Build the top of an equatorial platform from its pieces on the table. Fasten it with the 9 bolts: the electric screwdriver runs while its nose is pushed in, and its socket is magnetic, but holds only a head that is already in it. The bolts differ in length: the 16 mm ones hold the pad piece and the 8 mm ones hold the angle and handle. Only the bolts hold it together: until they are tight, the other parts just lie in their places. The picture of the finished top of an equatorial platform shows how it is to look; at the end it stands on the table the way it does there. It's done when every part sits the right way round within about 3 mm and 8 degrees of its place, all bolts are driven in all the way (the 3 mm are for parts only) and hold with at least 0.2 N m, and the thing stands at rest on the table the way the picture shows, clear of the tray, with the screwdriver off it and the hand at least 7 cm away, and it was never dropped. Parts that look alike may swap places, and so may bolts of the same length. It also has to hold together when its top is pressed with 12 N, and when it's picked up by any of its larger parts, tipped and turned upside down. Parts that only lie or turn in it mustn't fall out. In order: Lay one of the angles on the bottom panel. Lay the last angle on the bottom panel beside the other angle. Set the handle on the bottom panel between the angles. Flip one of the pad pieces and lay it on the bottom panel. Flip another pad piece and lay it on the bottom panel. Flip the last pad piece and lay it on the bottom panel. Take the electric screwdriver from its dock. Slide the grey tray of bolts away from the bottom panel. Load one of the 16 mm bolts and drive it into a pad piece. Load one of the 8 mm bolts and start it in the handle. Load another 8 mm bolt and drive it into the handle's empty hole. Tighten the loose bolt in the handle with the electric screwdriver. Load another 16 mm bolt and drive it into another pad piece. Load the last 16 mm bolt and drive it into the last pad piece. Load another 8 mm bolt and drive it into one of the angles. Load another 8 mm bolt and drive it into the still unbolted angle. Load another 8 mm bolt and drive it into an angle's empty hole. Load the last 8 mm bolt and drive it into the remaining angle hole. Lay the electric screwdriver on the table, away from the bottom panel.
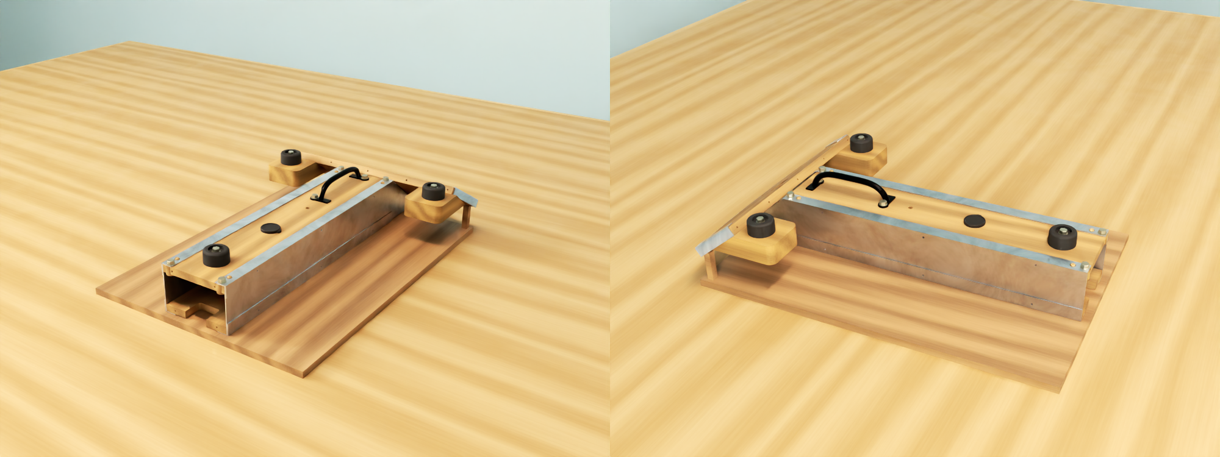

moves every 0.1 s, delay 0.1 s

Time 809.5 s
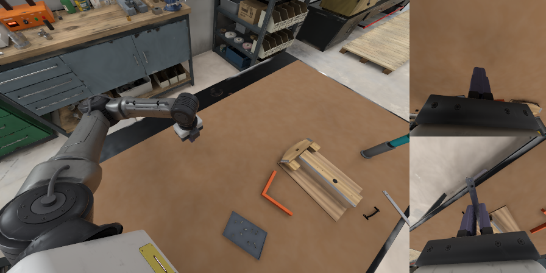C561 R663627218500600499402499479010e620565151 L483628313501600500576499565000e404598323 E540560

B490474572
B489474573
B489475570
R501500500 B488479563
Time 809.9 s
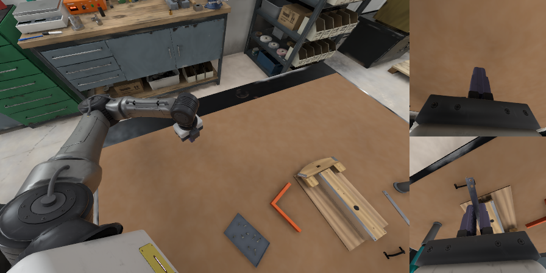C560 R665622224499600499402499479010e623560157 L484622319501600500576499565000e406593328 E540560

B488483555
B490486544
B493490532
B496495518
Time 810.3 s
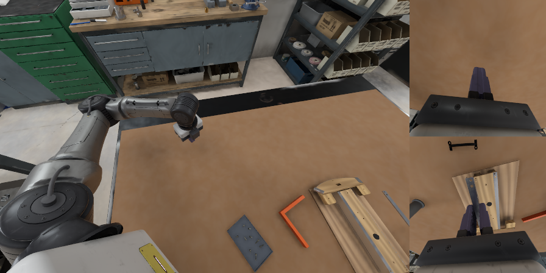C560 R662626225499600499402499480010e619564158 L482627322501600500577499564000e404598332 E540560

hold
hold
hold
hold
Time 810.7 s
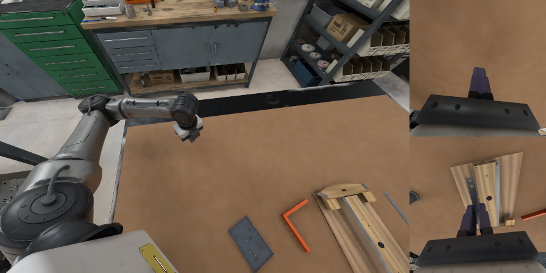C561 R662628218499600499402499482010e617565152 L484628318501600500578499563000e406599330 E540560

hold
hold
hold
hold
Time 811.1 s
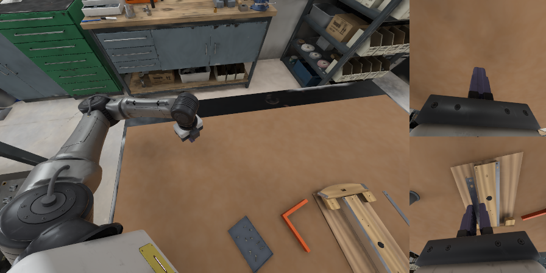C561 R662627218500600499402499482010e617565152 L484628318501600500578499563000e406599330 E540560

hold
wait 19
E494500
E472500
E440500
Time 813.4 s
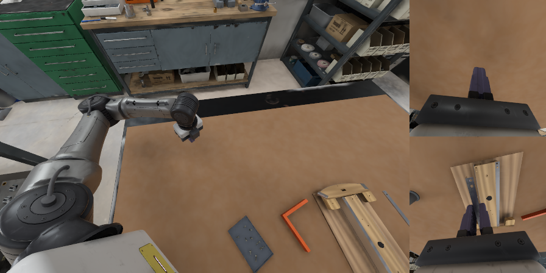C561 R662627218500600499402499482010e617565152 L484628318501600500578499563000e406599330 E540560

E408500
E388500
E386500
E402500
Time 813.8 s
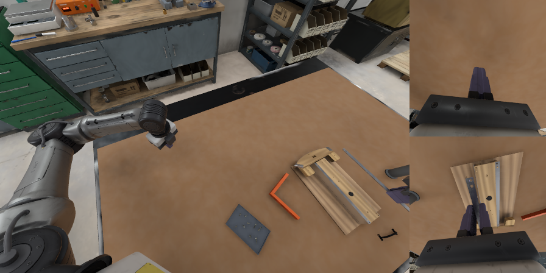C560 R659625266500600499410499457010e633563190 L461625315501600500559499581000e382596306 E521560

E434500
hold
hold
hold
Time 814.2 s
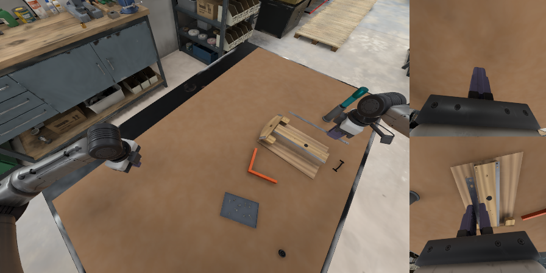C560 R635626324500600499434499424010e641564244 L433626291501600501522499598000e365597251 E501560

hold
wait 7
R500501500
R500505500
R500510500
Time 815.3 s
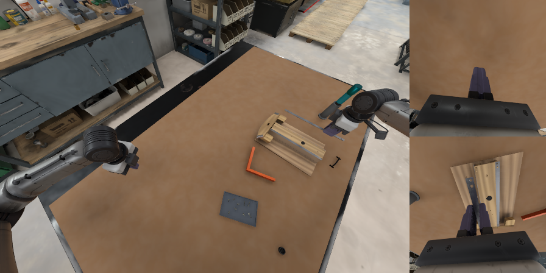C560 R633626327500600499436499423010e640564247 L432627291501600501520499598000e364597250 E500560

R500515501
R500521501
R500527501
R500529501
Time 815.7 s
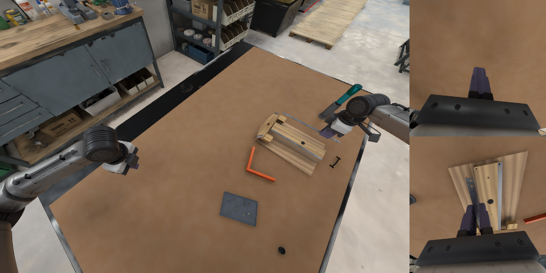C560 R633633327500600499436499423010e640566249 L432627291501600501520499598000e364597250 E500560

R499526500
R499520500
R499513500
R500508501
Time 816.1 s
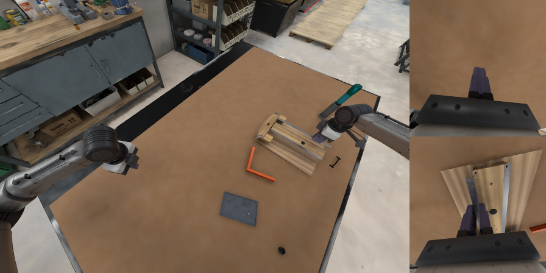C560 R633644327500600499436499423010e638571251 L432627291501600501520499598000e364597250 E500560

hold
hold
hold
hold
hold
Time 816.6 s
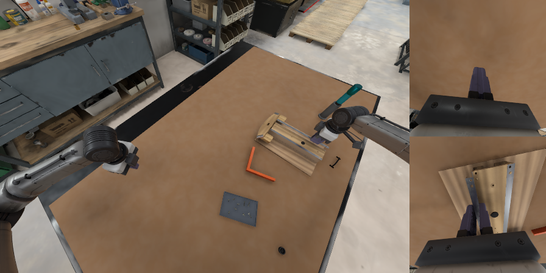C560 R633646328500600499436499423010e638572251 L432627291501600501520499598000e364597250 E500560

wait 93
R500501499
R500503498
R501506497
R500508497e500499501
R500508496
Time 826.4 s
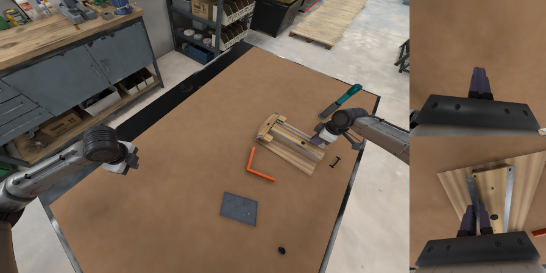C560 R633648327500600499436499423010e638572251 L432627291501600501520499598000e364597250 E500560

R499505497
R499502497499500499500
R499501498498500498500
hold
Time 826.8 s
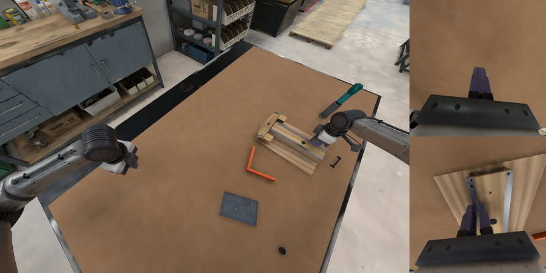C560 R633649325501600498436499424010e638571251 L432625291501600501520499598000e364597250 E500560

R499501500499499499500
R499501500498499499500
R498501500
R497501500499500499500
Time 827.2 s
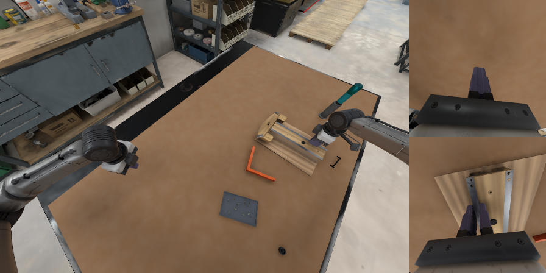C560 R632649326503600496436499423010e638571252 L432626291501600501520499598000e364597250 E500560

R497501500
hold
R498500500
R499500500
R499501500
R500501499
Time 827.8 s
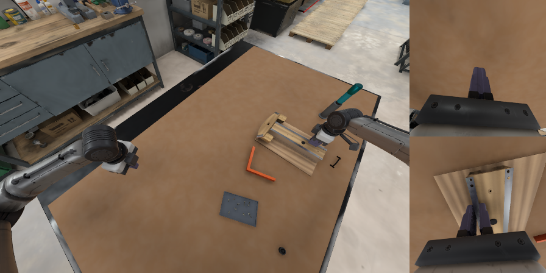C560 R632649326503600496435499424010e637571253 L432626291501600501520499598000e364597250 E500560

R500501499
R500501499
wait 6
R500500499500499500507
hold
hold
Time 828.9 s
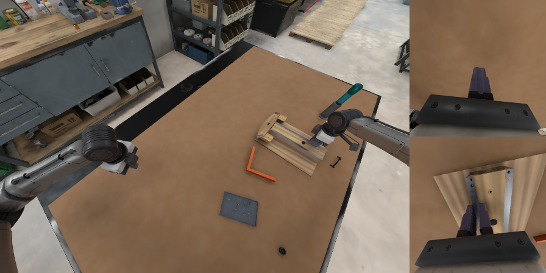C560 R632649326503600497436499424010e637571252 L432626291501600501520499598000e364597250 E500560

hold
hold
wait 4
R500498500
R500495501
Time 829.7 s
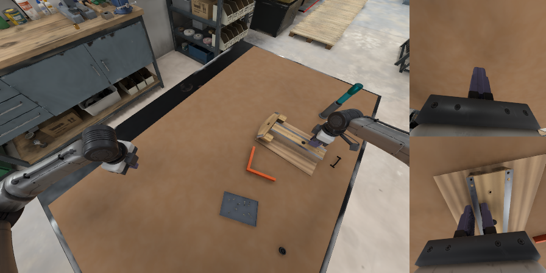C560 R632649326503600496436499423017e637571252 L432626291501600501520499598000e364597250 E500560

R500489501501501501500
R501484500501501502500
R501482500501500502500
R500482501501500501500
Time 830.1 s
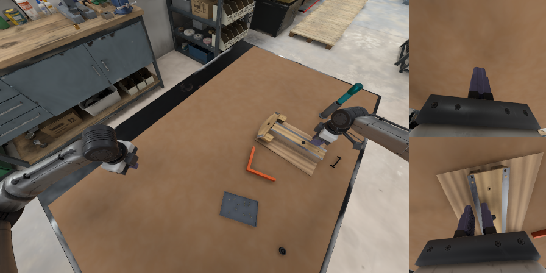C560 R632645326502600497435499424017e638570251 L432626291501600501520499598000e364597250 E500560

R500486501501500501500
R500491501501500501500
R500495500
hold
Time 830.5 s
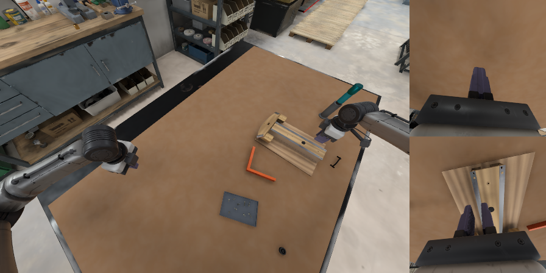C560 R632639326500600499436499424017e640568249 L432626291501600501520499598000e364597250 E500560

hold
hold
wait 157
R501500500500499500513
R502501499500497500500
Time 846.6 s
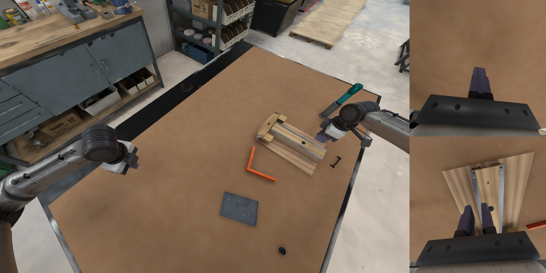C560 R632638326500600499436499423017e640568249 L432626291501600501520499598000e364597250 E500560

R505501497500493500500
R509501493500488500500
R513500490500483500500
R517500488500477500500e506498488
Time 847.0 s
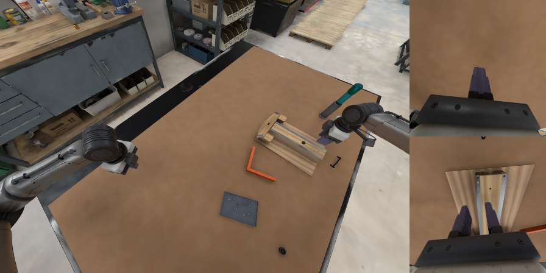C560 R635639324500600499447499415030e641568247 L432626291501600501520499598000e364597250 E500560

R519500487500472500500
R519500486501470500500
R519501486501470500500
R522500486500469500500
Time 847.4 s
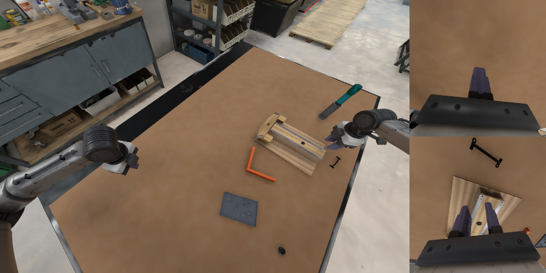C560 R644639318501600500487500401030e643569241 L432627291501600501520499598000e364597250 E500560

R524499486500468500500
R524500486500467500500
R523502485500468500500e504499488
R519505487500473500500
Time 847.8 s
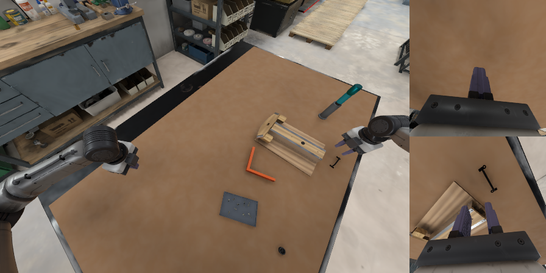C560 R654640311501600500535500406030e646570235 L432626291501600501520499598000e364597250 E500560

R516508490500478500500
R511512493500483500500
R507515495501488500500
R504516497501494499500
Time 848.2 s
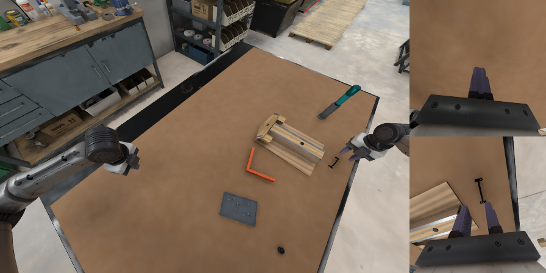C560 R665646307501600500563500422030e652573232 L436629289501600501519499598000e368599247 E500560

R501514498500498499500
R500510499
R500507500
R500503500
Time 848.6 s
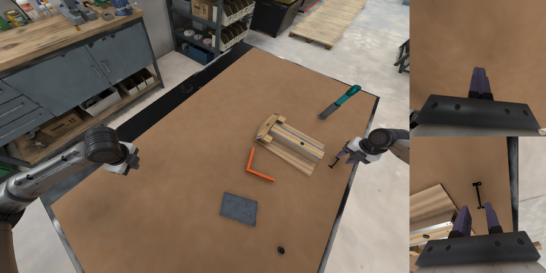C560 R665652306501600501565500424030e651575232 L436629289501600501519499598000e368599247 E500560

hold
hold
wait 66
R500502500500500500496
R501506499
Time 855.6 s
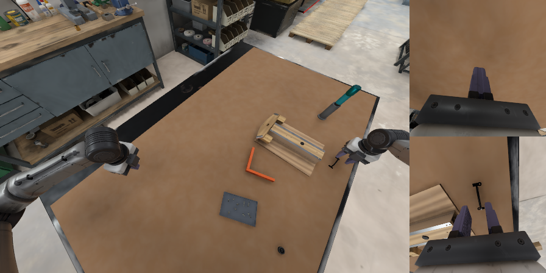C560 R665652306501600501565500424030e651575233 L436629289501600501519499598000e368599247 E500560

R501511498
R502516498500501501500
R502519499500501501496
R501518499
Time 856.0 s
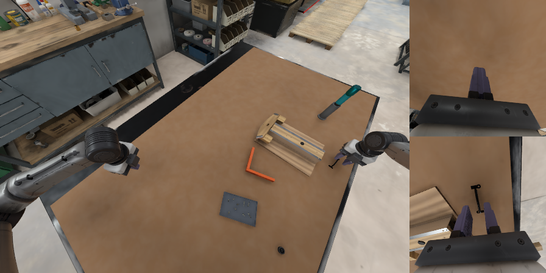C560 R666657306501600501565500424026e651577234 L436629289501600501519499598000e368599247 E500560

R500514500500500499496
R499509500
R499506499
hold
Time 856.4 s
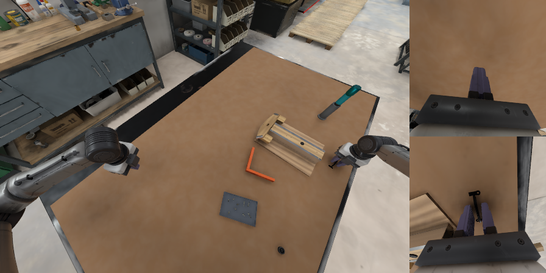C560 R666663306501600500565500424018e650579236 L436629289501600501519499598000e368599247 E500560

hold
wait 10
R500500500500500500495
hold
R500500500500500500495
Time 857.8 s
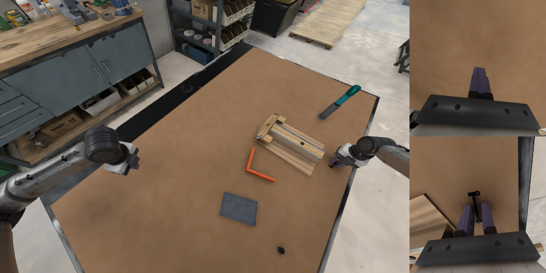C560 R666664305501600501565500424018e650579236 L436629289501600501519499598000e368599247 E500560

hold
R500500500500500500496
hold
R500500500500500500496
R500500500500500500504
hold
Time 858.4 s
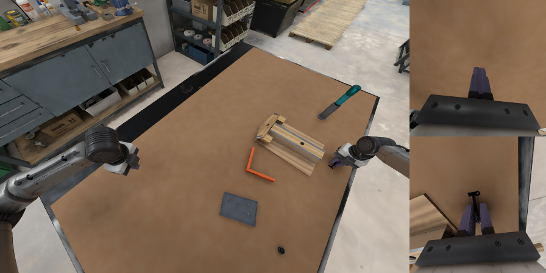C560 R666664305501600501565500424010e650579236 L436629289501600501519499598000e368599247 E500560

R500500500500500500504
hold
hold
R500500500500500500504
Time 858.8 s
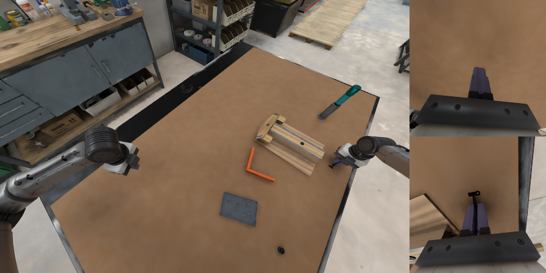C560 R666664305501600501565500424005e650579236 L436629289501600501519499598000e368599247 E500560

hold
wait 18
R500498500
R500495500
R500490500
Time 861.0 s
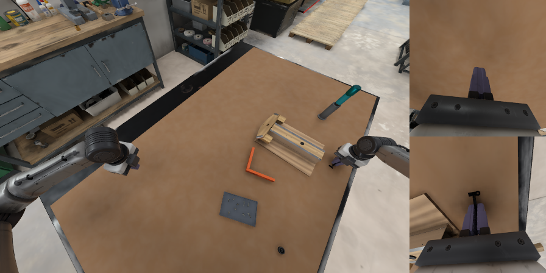C560 R666663306501600501565500424004e650579236 L436629289501600501519499598000e368599247 E500560

R500486501
R498482503500502500500
R495480505500504501500
R488480508500508501500
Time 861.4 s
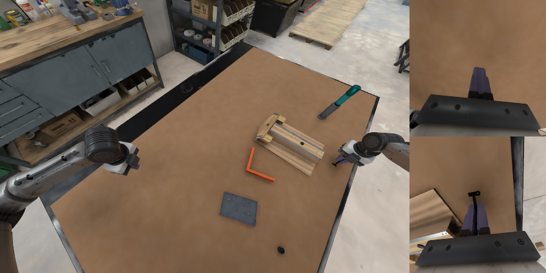C560 R665657306501600501563500422004e651577234 L436629289501600501519499598000e368599247 E500560

R481480511500512500500
R474484515500516500500
R469488518499520500500e495494514
R464491521499522500500
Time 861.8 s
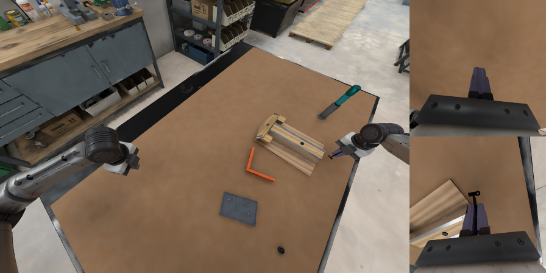C560 R656649312501600501546500411004e650575235 L436629289501600501519499598000e368599247 E500560

R461490523500524500500
R463491522500524500500
R466492521500523501500
R467490521500523501500e488495522
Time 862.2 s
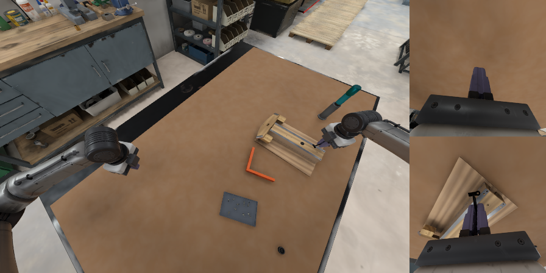C560 R639645321501600500512500401004e647574243 L436629289501600501519499598000e368599247 E500560

R466488523500523500500 Le500499500
R464489524500524500500e484495526
R462490524499524500500 Le500504501
R463489524500524500500e481493527
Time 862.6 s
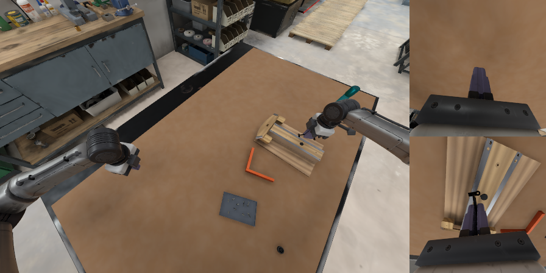C560 R623641331500600500476500403004e641574253 L436630289501600501519499598000e368600247 E500560

R465494521500523500500 Le500504501
R468494521500520500500e481495523
R471502517499518500500
R478505514500513500500
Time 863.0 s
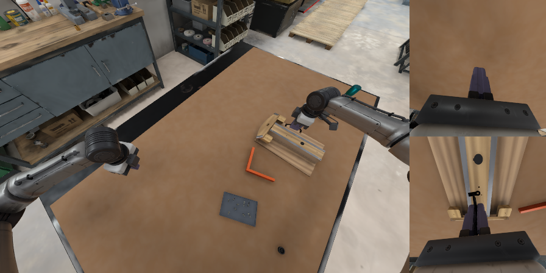C560 R608637341500600499446499416004e633571265 L436629289501600501519499598000e368599247 E500560

R486512509500508500500
R493515504500505500500
R498516501
R500512500
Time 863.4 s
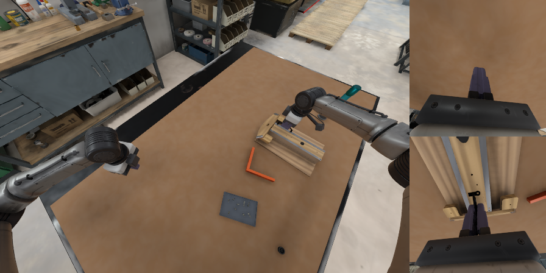C560 R603643344500600499436499423004e627573270 L436629289501600501519499598000e368599247 E500560

R501506501
hold
R500500500
hold
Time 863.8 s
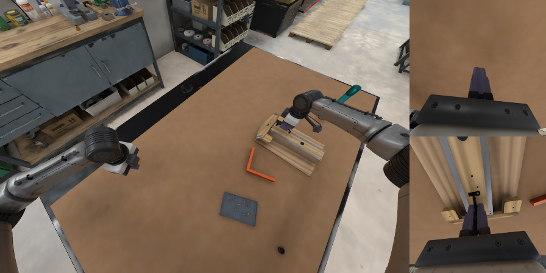C560 R603645345500600499436499423004e627575271 L436629289501600501519499598000e368599247 E500560

hold
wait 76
R500501500
R501504500
R501507500
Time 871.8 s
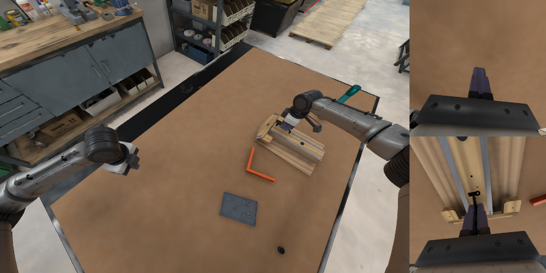C560 R603645345500600499436499423004e627575271 L436629289501600501519499598000e368599247 E500560

R500510500
R500511499
R500510499
R500507500
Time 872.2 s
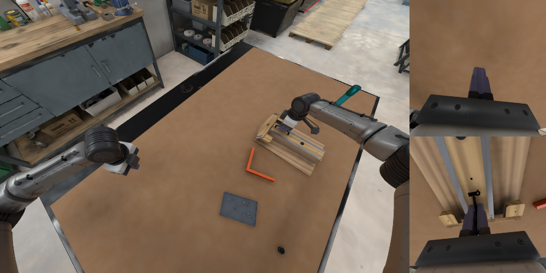C560 R603649345500600499436499423004e626577271 L436629289501600501519499598000e368599247 E500560

R500504501e499499501
R500502500 Le500500500
hold
hold
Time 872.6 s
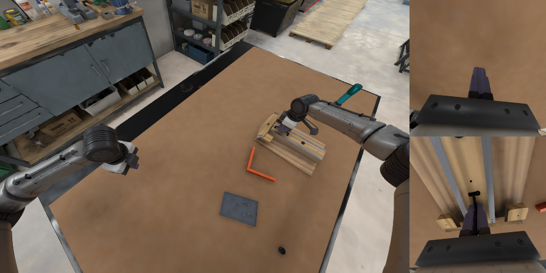C560 R599649345500600499436499424004e621574272 L432626291501600501520499598000e364597250 E500560

R500502500
hold
hold
hold
hold
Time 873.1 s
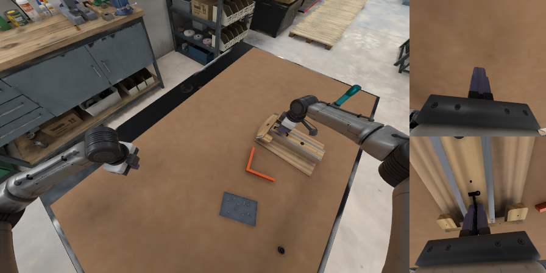C560 R603651345500600499436499423004e625577272 L436629289501600501519499598000e368599247 E500560

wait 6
R500500500500500500514
R500500500500500500512
hold
hold
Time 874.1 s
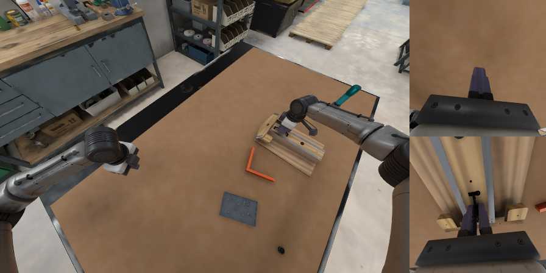C560 R603652344500600499436499423013e625577272 L436629289501600501519499598000e368599247 E500560

hold
hold
hold
R500498500
R500495500
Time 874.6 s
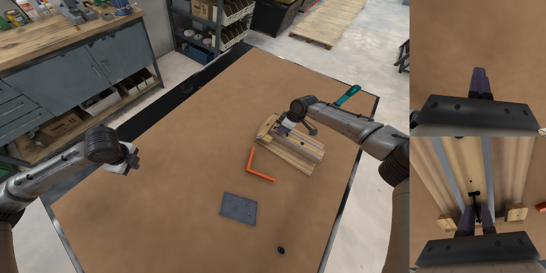C560 R603652344500600499436499423016e625577272 L436629289501600501519499598000e368599247 E500560

R501490500
R501484500
R500481500
R500481501
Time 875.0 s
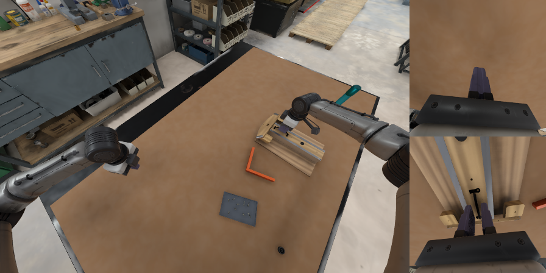C560 R603647344500600499436499423016e626575271 L436629289501600501519499598000e368599247 E500560

R500485501
R500490500
R500495499
hold
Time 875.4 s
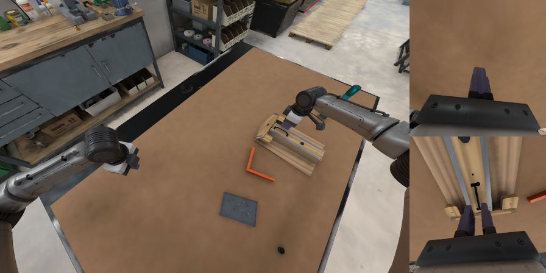C560 R603641345500600499436499423016e627572270 L436629289501600501519499598000e368599247 E500560

R500500500
hold
hold
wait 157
R500495500 L500495500
